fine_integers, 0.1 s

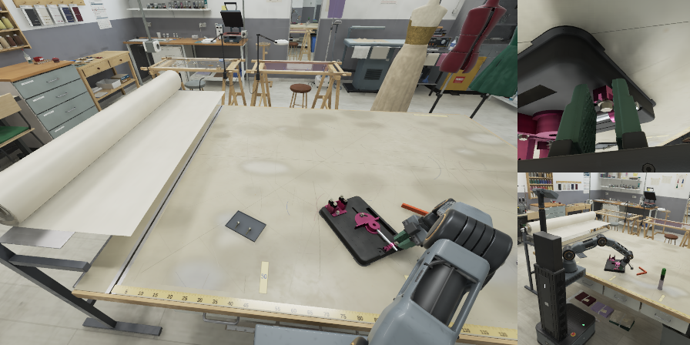R 491 -318 811, -3 41 -91, -100 -7 0, 19. Base. Camera 25 174 1502, 76 7 -64, 9 -100 0
49143,-31813,81101,-20600,19188,4487,1861,0,0,0

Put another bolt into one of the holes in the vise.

49141,-31811,81104,-20600,19187,4488,2341,2,2,4
